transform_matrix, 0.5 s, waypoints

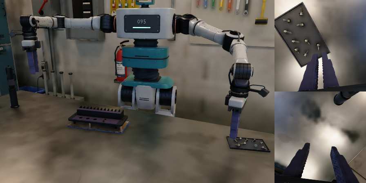R 390 -536 224, 0 1 -100, -94 -35 0, 50. L 533 480 51, -1 0 -100, 96 -28 0, 10. Base. Camera 1460 332 495, -92 -25 -29, -26 97 0
right matrix: 0.352 -0.936 -0.001 0.390 -0.936 -0.352 0.007 -0.536 -0.006 -0.001 -1.000 0.224; gripper: 0.050
left matrix: 0.277 0.961 -0.006 0.533 0.961 -0.277 -0.003 0.480 -0.004 -0.005 -1.000 0.051; gripper: 0.010
base: 0.000 0.000 0.000

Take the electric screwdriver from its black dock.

right matrix: -0.168 -0.986 -0.002 0.376 -0.986 0.168 -0.005 -0.716 0.005 0.001 -1.000 0.277
left matrix: 0.280 0.960 -0.004 0.532 0.960 -0.280 0.003 0.481 0.002 -0.005 -1.000 0.050
